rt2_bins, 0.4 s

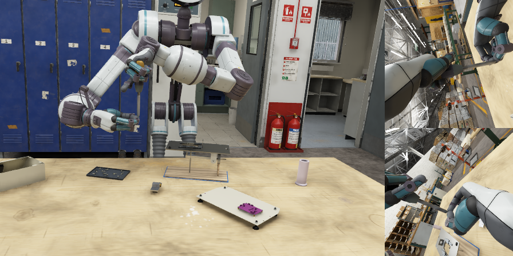R 740 -253 251, -15 99 -2, 98 15 -15, 0, tips 24 50 133, 28 66 135, 9 55 85. L 792 -217 398, 78 47 -41, -55 83 -9, 0, tips 84 -118 98, 31 -49 97, 8 -46 75. Base. Camera 1966 -312 532, -95 20 -24, 19 98 6

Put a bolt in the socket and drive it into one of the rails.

0 130 127 129 128 128 128 255 128 128 128 128 128 128 128 128 129 128 128 128 128 128 128 255 128 128 128 128 128 128 127 128 127 128 128 128
